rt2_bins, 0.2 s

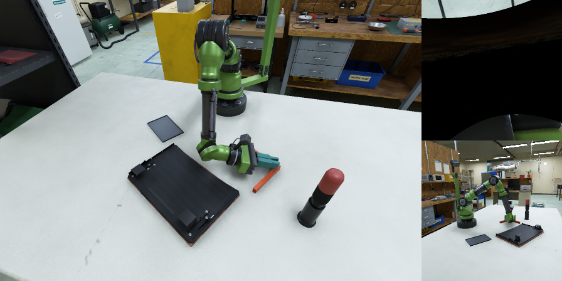R 395 -72 37, 48 84 -26, -87 50 -1, 6. Camera 678 -441 542, -65 33 -69, 47 88 -2

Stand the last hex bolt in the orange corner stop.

0 129 130 128 128 128 128 239
